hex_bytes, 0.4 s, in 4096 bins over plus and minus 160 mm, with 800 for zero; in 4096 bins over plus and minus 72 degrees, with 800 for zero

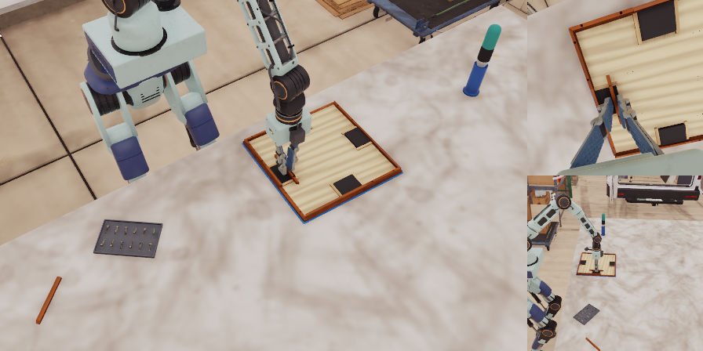R 47 1061 895, 0 100 0, 86 0 51, 12. Base. Camera 1099, -1 78 63, 100 1 0

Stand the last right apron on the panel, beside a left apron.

8057F5801800800800FC0800800800
